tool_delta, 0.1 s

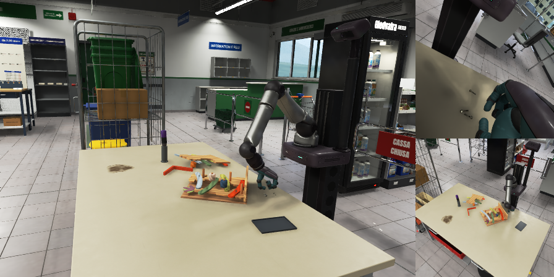R 300 535 1292, 1 100 2, 99 -1 16, 4, tips 17 33 106, 18 61 108, 6 43 74, -10 40 66, -21 39 59. Base. Camera 573, 1 22 98, 100 -3 0

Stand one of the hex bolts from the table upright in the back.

R503502521497499493499t500500500i500500500m500500500r500500500l500500499
